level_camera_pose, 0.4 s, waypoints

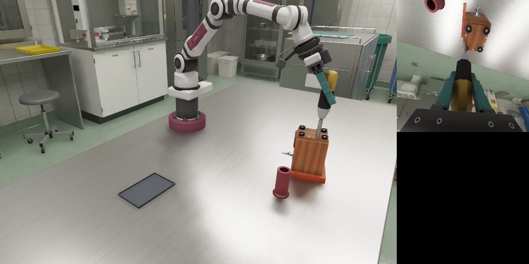R 375 254 761, 49 85 -18, 34 0 94, 33. Camera 530, 0 43 90, 100 0 0
R594563440549585482534500594033

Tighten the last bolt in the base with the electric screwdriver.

R594566440549585482534500594001
